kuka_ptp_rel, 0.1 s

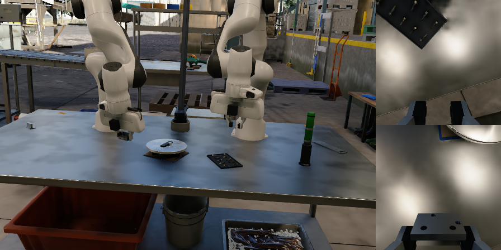R joints -17 19 36 133 -4 38 -130, 519 -176 874, -17 11 -98, 49 87 1, 43. L joints 74 7 -61 138 9 39 -17, 540 248 950, 0 0 -100, 40 92 0, 25. Camera 1883 150 1309, -96 -6 -27, -7 100 4

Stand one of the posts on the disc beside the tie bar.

R: PTP_REL {A1 5.03, A2 -1.37, A3 -2.86, A4 1.47, A5 -6.90, A6 -3.77, A7 8.11}
R: GRIP(32.8)
